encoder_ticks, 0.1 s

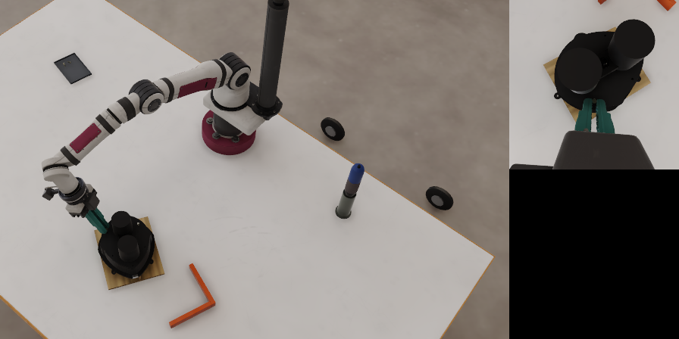R joints 10 65 45 -10 98 -158, 518 -7 94, -13 37 -92, 92 38 2, 6. Camera 989 764 1655, -47 -31 -83, -63 78 6
2162,2792,2560,1938,3166,252,6

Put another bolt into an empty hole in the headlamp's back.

2161,2797,2554,1937,3169,253,0
